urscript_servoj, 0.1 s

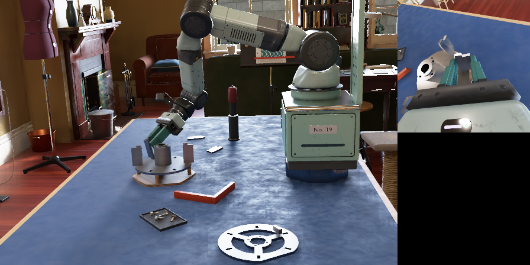R joints -8 67 -34 112 122 77 31, 532 -49 94, 60 56 -57, 63 -77 -9, 32. Camera 162 1527 528, 13 -96 -25, -99 -12 -5
servoj([-0.1401, 1.1659, -0.5934, 1.9477, 2.1220, 1.3432, 0.5473])
rq_move(167)

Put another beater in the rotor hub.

servoj([-0.1346, 1.1742, -0.5881, 1.9457, 2.1371, 1.3524, 0.5259])
rq_move(254)
